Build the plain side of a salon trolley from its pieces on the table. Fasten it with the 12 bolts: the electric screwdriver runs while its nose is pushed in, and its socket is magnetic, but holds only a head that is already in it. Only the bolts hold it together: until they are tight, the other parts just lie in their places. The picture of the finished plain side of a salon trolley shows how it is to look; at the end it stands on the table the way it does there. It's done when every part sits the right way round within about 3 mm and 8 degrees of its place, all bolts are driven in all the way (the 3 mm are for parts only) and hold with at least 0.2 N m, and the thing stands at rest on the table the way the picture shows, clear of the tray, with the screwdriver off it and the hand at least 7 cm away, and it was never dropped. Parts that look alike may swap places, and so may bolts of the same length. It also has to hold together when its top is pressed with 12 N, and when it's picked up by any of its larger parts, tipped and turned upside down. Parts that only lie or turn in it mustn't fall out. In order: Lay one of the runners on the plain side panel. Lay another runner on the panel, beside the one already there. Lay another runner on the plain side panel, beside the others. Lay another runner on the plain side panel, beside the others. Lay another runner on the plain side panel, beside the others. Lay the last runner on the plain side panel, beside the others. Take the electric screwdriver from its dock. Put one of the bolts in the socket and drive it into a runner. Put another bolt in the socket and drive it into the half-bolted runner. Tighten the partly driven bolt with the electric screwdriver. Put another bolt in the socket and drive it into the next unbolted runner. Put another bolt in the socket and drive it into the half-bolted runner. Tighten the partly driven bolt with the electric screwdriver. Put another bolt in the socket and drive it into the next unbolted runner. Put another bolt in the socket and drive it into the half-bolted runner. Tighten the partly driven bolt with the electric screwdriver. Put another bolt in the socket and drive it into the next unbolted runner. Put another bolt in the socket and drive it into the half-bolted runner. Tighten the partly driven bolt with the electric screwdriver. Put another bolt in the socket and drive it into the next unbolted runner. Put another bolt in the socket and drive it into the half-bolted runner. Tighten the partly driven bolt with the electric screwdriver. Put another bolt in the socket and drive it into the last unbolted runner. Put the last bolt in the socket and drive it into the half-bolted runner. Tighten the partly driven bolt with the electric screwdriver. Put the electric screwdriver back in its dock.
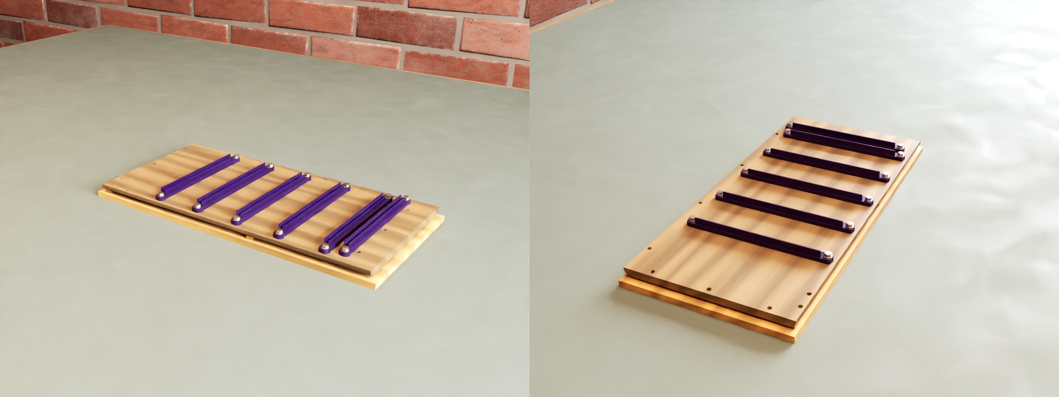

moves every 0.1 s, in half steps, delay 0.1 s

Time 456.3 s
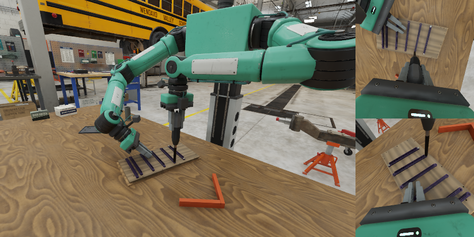C520 R474595396571570509513500401008e425520476 L500560387499600499584501555030e578498338

L503484501
L501468502
L501452502
L499448503
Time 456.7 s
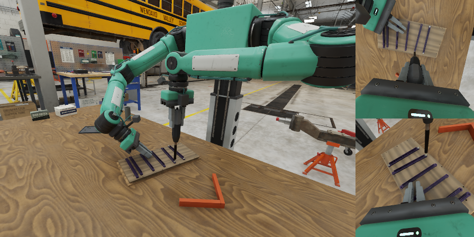C520 R474595396571570509513500401008e425520476 L500555387500600500584501555030e578496337

L501456502
R500500504 L499470503
R500484504 L501484502
R497462504504504503500
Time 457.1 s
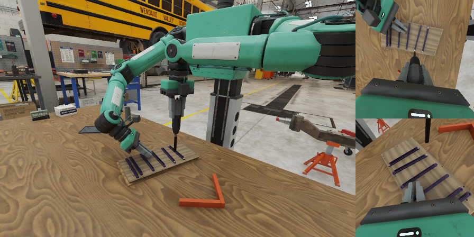C520 R474594396571570509513500401008e424519477 L499548387500600500584500555030e578492337

R482448513517518507500
R465450528531534514500
R448470540544550517500
R439490545549560519500
